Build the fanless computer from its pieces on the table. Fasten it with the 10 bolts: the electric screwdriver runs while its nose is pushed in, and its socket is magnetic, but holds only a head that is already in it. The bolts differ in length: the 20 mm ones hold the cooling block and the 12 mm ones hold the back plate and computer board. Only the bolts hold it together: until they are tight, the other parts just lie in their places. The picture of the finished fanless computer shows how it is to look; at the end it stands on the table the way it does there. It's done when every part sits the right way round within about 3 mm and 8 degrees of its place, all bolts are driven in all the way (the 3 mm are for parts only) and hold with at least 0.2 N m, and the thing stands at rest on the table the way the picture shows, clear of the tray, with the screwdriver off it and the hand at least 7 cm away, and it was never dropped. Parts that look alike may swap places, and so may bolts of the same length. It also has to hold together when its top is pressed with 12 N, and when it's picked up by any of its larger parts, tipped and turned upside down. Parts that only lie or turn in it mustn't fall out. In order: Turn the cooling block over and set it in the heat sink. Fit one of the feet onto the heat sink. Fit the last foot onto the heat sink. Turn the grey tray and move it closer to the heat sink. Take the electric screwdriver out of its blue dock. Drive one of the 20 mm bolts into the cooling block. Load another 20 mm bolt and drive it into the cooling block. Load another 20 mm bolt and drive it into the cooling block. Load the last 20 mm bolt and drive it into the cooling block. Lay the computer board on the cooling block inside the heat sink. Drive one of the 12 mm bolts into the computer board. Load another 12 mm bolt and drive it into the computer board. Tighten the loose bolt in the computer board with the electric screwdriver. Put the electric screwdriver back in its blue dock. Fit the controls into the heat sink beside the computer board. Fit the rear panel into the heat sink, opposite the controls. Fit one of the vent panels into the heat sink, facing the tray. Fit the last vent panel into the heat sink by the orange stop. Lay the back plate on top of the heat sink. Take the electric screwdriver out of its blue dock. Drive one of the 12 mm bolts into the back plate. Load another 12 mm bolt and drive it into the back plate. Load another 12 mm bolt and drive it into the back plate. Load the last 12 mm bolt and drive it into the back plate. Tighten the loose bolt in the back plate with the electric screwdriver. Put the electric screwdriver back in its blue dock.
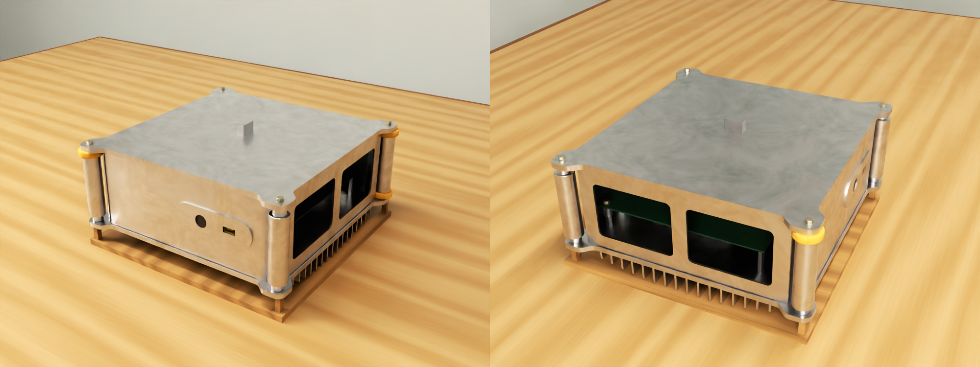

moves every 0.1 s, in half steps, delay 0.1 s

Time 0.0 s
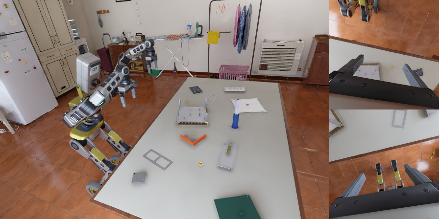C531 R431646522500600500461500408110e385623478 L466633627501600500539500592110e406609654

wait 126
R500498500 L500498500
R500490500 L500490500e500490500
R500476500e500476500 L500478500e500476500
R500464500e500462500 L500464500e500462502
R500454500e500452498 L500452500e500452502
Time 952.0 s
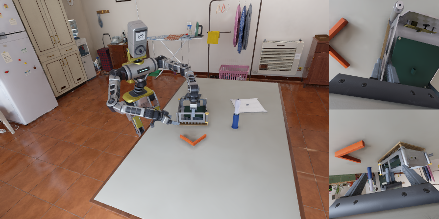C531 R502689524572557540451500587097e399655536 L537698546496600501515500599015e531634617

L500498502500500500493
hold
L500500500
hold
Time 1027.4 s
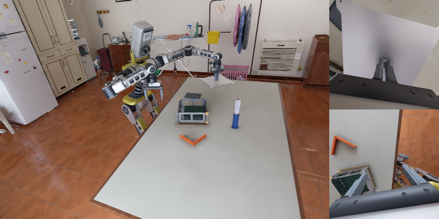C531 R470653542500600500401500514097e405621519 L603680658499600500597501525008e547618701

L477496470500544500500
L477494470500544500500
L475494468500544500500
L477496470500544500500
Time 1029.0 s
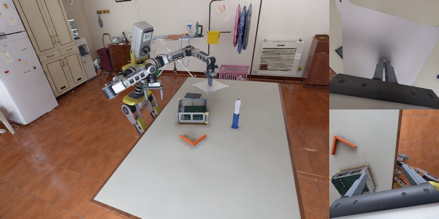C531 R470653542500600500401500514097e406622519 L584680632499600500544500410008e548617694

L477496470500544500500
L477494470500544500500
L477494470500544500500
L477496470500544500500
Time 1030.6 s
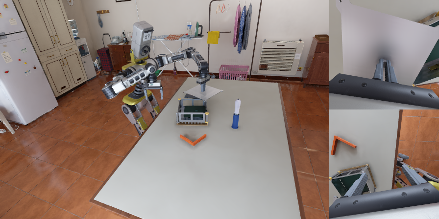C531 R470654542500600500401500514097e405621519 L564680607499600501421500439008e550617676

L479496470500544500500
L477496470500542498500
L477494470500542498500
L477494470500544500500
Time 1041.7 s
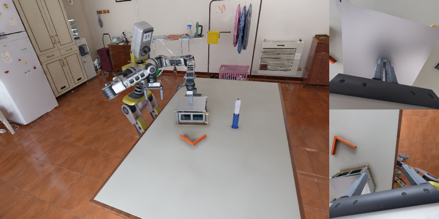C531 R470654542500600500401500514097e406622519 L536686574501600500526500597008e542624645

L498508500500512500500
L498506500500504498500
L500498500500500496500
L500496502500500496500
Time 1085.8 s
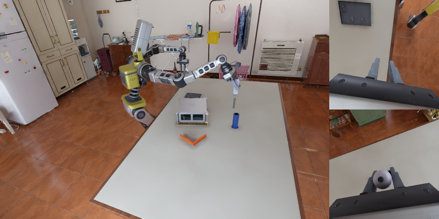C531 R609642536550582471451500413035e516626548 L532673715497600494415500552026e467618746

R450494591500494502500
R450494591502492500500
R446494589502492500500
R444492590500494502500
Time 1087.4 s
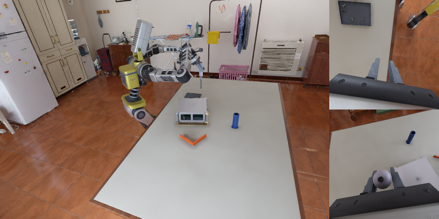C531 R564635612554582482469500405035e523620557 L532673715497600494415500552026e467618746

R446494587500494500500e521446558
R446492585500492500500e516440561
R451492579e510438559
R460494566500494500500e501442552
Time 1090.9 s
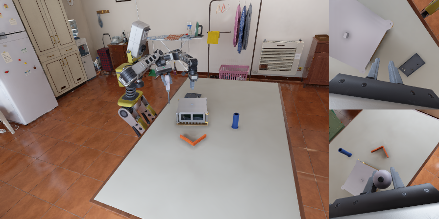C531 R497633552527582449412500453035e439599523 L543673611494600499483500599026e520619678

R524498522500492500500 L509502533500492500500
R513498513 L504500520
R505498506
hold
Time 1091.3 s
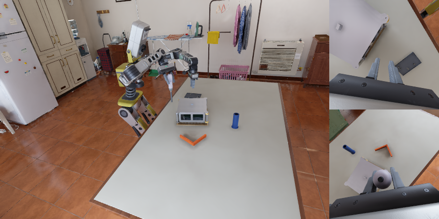C531 R502633556529582450414500449035e443598526 L544673617494600499478500598026e521619685

L500500500
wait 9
L500500502500500500503
L505506514
L511514531500500498494
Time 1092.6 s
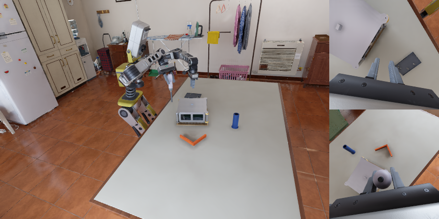C531 R502633556529582450414500449035e443597526 L544673617494600499478500598029e521619685

L519526550
L526536566500500498495
L531540577502498498500
L530540582502498498497
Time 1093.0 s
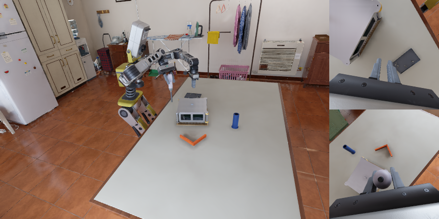C531 R502633556529582450414500449035e443597526 L548678627495600499478500598018e522621694

L528540582
L526540580500500498497
L528542580502500496500
L526542580
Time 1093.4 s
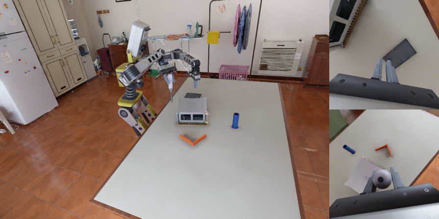C531 R502633556529582450414500449035e443597526 L554687645497600499477500597012e521626708

L523540576
L521536570502500498497
L517526551
L509518533
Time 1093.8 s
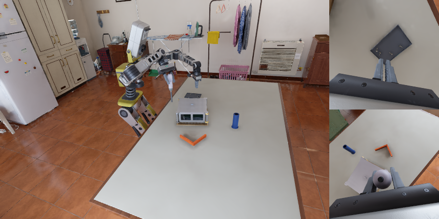C531 R502633556529582450414500449035e443597526 L559696661499600500477500597007e518630719

L506508518
hold
L500500500
hold
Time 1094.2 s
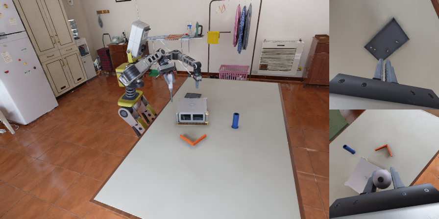C531 R502633556529582450414500449035e443597526 L561698666499600500477499597007e517631721

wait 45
L500500500500498500500
L500500500500486500500e500492500
L500502500500472500500
L500502498500452498500
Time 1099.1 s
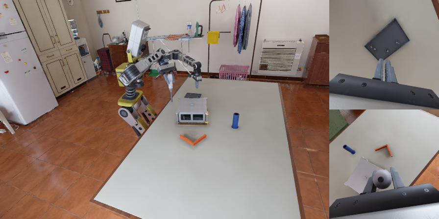C531 R502633556529582450414500449035e443597526 L561698666499600500470499595007e517630721

L498506498500434500500
L498504500500426500500
L496504500500422500500
L496506498500420500500
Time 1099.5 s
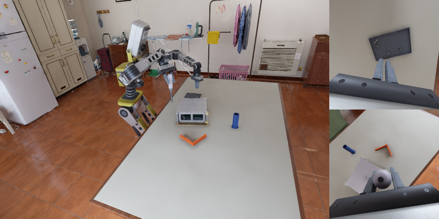C531 R502633556529582450414500449035e443597526 L560699666499600501429499570007e517630721

L498506500500420500500
L498506500500422500500e500496500
Re500506502 L498504500500422498500
L498504498500420498500e500498500
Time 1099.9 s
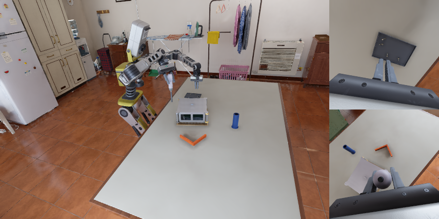C531 R502633556529582450414500449035e443597526 L560700665499600500402499519007e517630721

L496506500500420500500
L498504498500422500500
L496508498500422500500
L498504498500420500500
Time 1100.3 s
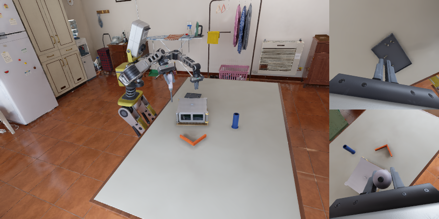C531 R502633556529582450414500449035e443597526 L559702665499600501408500461007e517630721

L498504500500420500500
L496504498500420500500e500496500
L496506498500420500500
L498504498500422500500
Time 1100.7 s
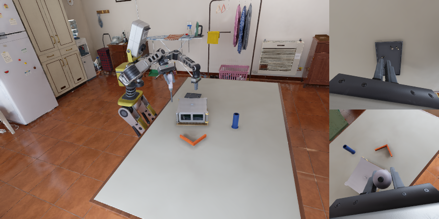C531 R502633556529582450414500449035e443597526 L559703665499600501446500416007e517631721

L498506500500422500500
L496506500500420500500
L494506501500420500500
L496504500500420498500e500494502
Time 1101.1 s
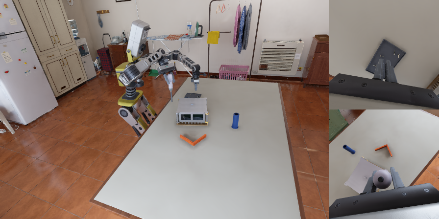C531 R502633556529582450414500449035e443597526 L558704665499600500502500400007e517631721

L498504500500420498500
L498506500500422500500
L496506500500422502500
L498506500500420500500
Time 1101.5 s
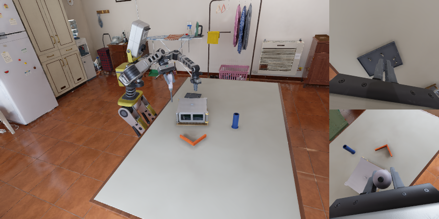C531 R502633556529582450414500449035e443597526 L557705665499600500557501418007e517631721

L498506498500420500500
L498506500500424500500
L498504500500430500500e500496500
L498502500500446500500
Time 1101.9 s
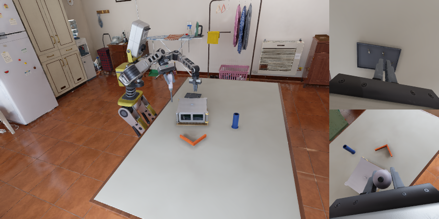C531 R502633556529582450414500449035e443597526 L557706665499600500593501463007e517632721

L498500500500464500500
L498502500500480500500
hold
hold
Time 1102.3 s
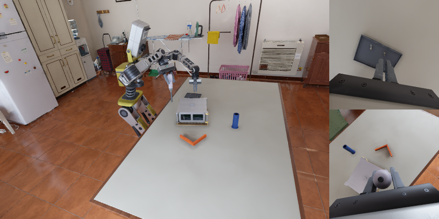C531 R502633556529582450414500449035e443597526 L556707665499600500599501486007e517631721

hold
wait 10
L500504500500498500500
L498518500500496500500
L498530498500494500500
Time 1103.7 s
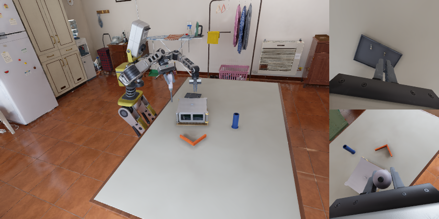C531 R502633556529582450414500449035e443597526 L556707665499600500599501486007e517631721

L500540498500494500500
L500540498500494500500
L500532498
L500522500
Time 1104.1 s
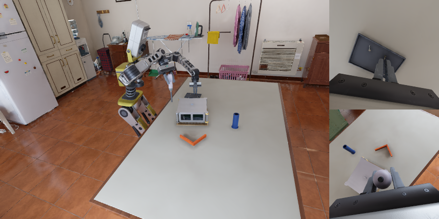C531 R502633556529582450414500449035e443597526 L556714665499600500599501490007e518635720

L502514502
L500508502
hold
L500502500500500500497
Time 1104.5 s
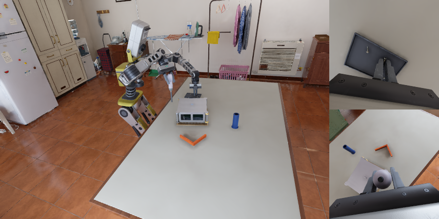C531 R502633556529582450414500449035e443597526 L556718665499600500600501491007e518637719

hold
L498502500
hold
hold
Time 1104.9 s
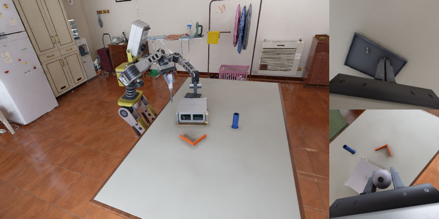C531 R502633556529582450414500449035e443597526 L557718665499600500600501491002e518637719

hold
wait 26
R503496508500498500500 L500494500500502500500
R512492523500492500500e505484516 L498474496498506500500
R524484544500484500500e509464529 L497460492492518501500e497482512
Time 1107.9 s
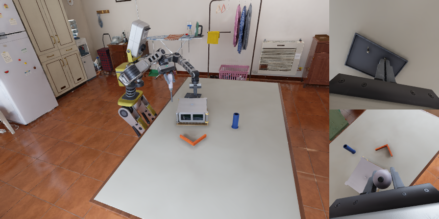C531 R502633557529582451414500449035e444597526 L556718665499600500600501490002e518637719

R534476563502476500500e516452543 L493468485480542504497
R541474578502470500500 L488482479472562505500
R546478588500466500500 L484490477468570501500
R549484592500466500500e545480550 L482492476465570495506
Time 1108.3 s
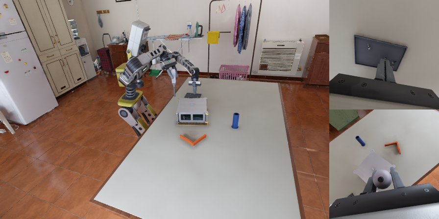C531 R510628572538582458426500433035e448589534 L554711661495599485590499457002e516635723

R549492592500466500500 L482492476463570491500
R549502594500464498500 L482494476463568487500
R547516592500464500500 L484492475462568483500
R544526588502466500500 L484492477462566479500
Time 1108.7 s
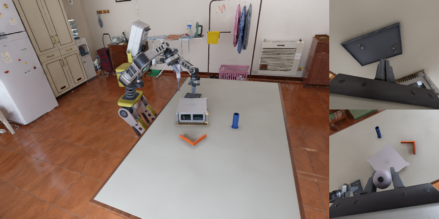C531 R521628592547582469446499416035e458586545 L550710655488592463557476421002e513639729

R544536586502468500500e546510542 L484490477460564476500
R544542582500470498500 L482490478459562472500
R542546580500470498500 L484490477457558470500
R535550571500472498500 L484490477457556466500
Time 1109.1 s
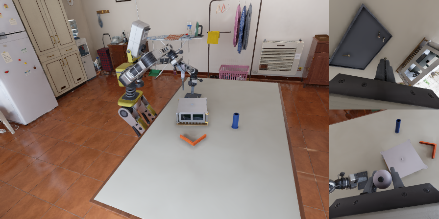C531 R530636610553582481467499406035e468588555 L547707650483581444510444417002e510644733

R525558552500480498500 L484490477456554462500
R515558531502488500500 L482488478456552460500
R505550514502494500500 L484488479454548458500
R500534504 L484488477454544454500
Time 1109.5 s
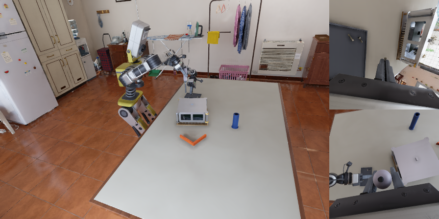C531 R535648620556582488479500402035e476594561 L543705645478565427463425445002e506651735

L482490478451542450500
L482490480451538448500
L484488479451534448500
L484486477451530446500
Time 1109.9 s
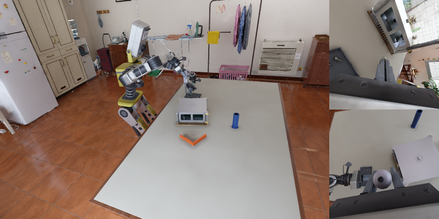C531 R535651621556582489480500402035e477596560 L540702641474544414426434488002e502660735

L484488479451526444500
L484488479450522442500
L486486475450518440500e482540484
L483486467455512448500
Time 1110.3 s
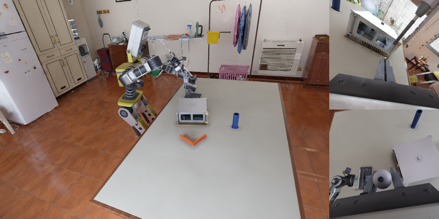C531 R535651621556582489480500402035e477596560 L536699636472522407406472522002e498669733

L480490454469506465500
L479494446484504479500
L486496453
L491498471498500498500
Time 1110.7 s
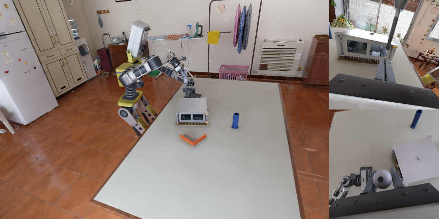C531 R535651620556582489480500402035e477597560 L533697626471510405404500529002e496676727

R500500500 L497500488
hold
L500500500
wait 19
R500498502
R503500508
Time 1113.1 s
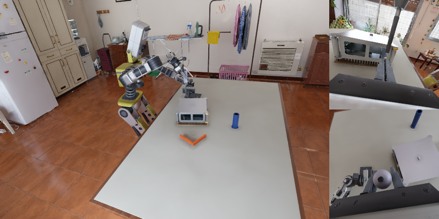C531 R535652620556582489480500402035e477597560 L532697624471509405404500529002e497678725

R505500512
R505500514
R505502512
R503508510
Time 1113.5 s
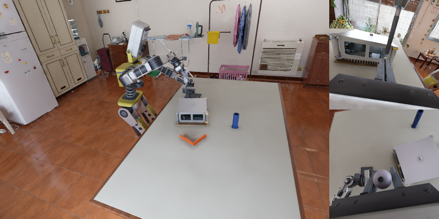C531 R536652622556582489480500402035e478597562 L532697624471509405404500529002e497678725

R503512506
R500512502
R498508500
R498508500
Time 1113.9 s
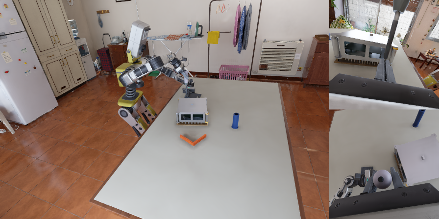C531 R537654624556582489480500402035e479598564 L532698624471510405404500529002e497678725

R498510500 L500496500
R498512500
R498512500
R498512500
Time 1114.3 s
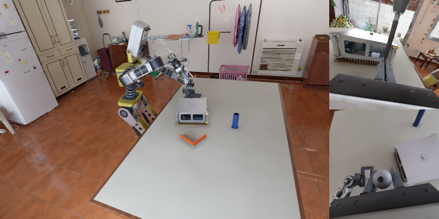C531 R536655624556582489480500402035e479598564 L532698624471510405404500529002e497677725

R498512500
hold
hold
R500502500
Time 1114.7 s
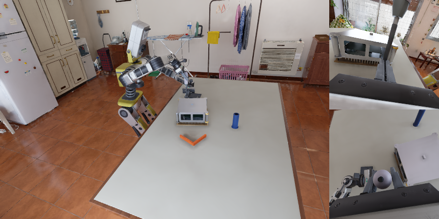C531 R536656624557582489480500402035e479599564 L532698624471510405404500529002e497677725

R500500500
R500500502 L500496498498500500506
R498500502 L500496500500500500506
hold
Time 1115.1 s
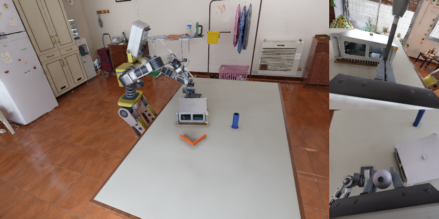C531 R537656624556582488480500402035e479599564 L532697624471510405404500529002e497677725

hold
hold
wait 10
L500498498
hold
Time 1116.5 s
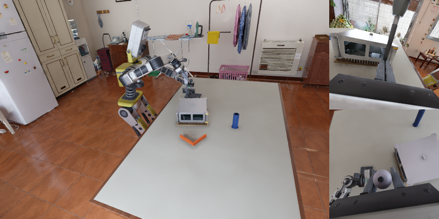C531 R536655624556582488480500402035e479598564 L532697624471510405404500529002e497677725

hold
L500498500
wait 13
L500498500498500500514
L500498500498500500509
hold
hold
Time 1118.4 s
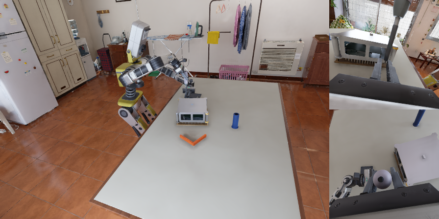C531 R536656624556582488480500402035e479599564 L532697624471510405404500529011e497677725

hold
R500498500
hold
R500496500 L500500502
R500494500 L501502506
R500490500 L503502514
R500488500 L506504524
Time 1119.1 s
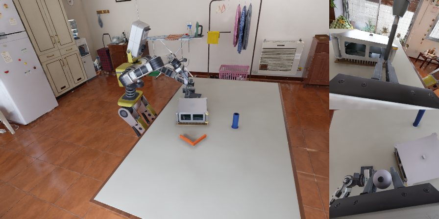C531 R536655624556582489480500402035e479598564 L532697625471509405404500529011e497677726

R503474494 L509502537504500500500
R506454483 L515502553510500499503
R513440465 L518504563532498499500
R521436444 L518514567558496499497
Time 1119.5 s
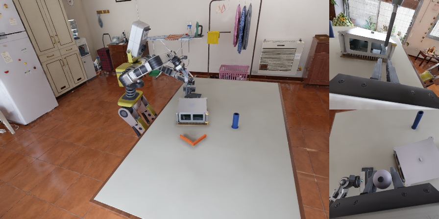C531 R537648622556582489480500402035e478597563 L535698634471515405404499529014e496675730

R527452423500502500500 L518518567572494497500
R530474411e473500450 L518520567574490497497
R533492406500502500500 L518520569576488495500
R533496406500504498500 L519518571576486493500
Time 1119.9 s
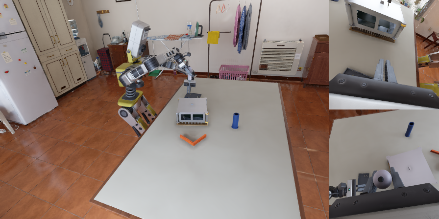C531 R543640605556582488479500402035e472595553 L538702648477562425403487519006e500659739

R532500409498504500500 L521516570575484491500
R530500409498504500500 L521512570573482489497
R532500411500504500500 L518508569569482488500
R532498411 L516508563565482486500
